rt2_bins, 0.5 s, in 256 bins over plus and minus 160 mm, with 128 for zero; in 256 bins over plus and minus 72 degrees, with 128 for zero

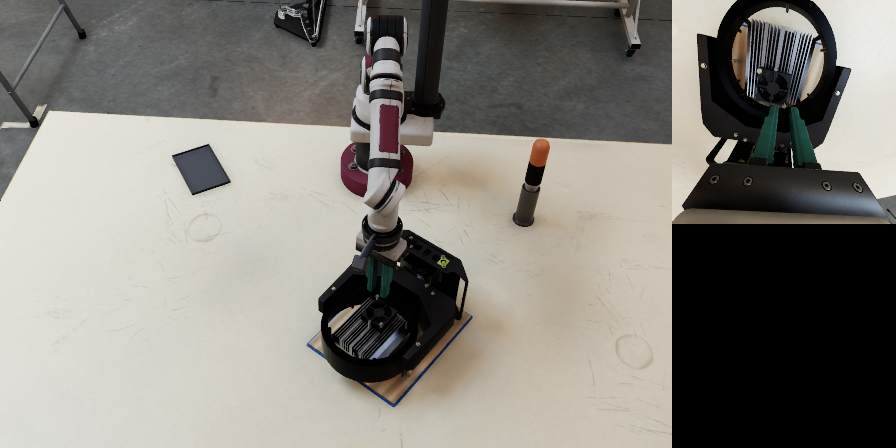R 449 24 139, 0 0 -100, -48 -88 0, 16. Camera 1338 30 1267, -68 -6 -73, -9 100 0

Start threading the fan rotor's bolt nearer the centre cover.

0 130 127 120 128 128 128 204
